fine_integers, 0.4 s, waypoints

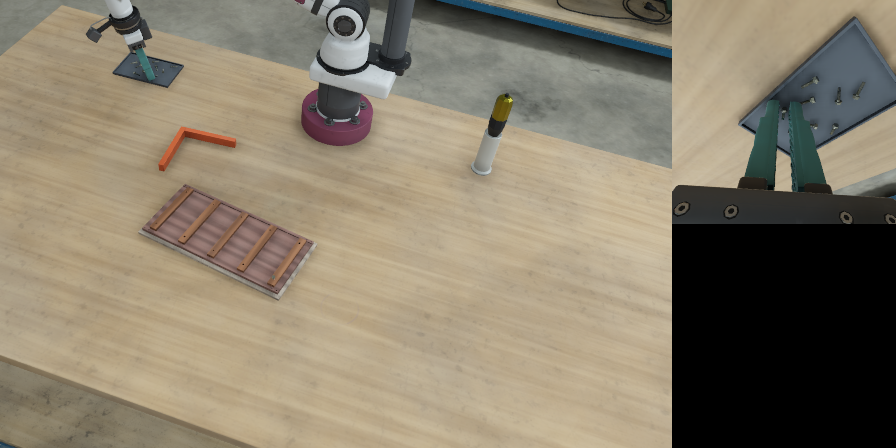R 30 -481 779, -14 17 -98, -75 -66 0, 10. Camera 1196 291 1781, -65 -14 -75, -31 95 9
2981,-48094,77869,-27609,12573,3018,961

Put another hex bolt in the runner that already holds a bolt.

2971,-48004,78134,-27627,12571,3013,1997
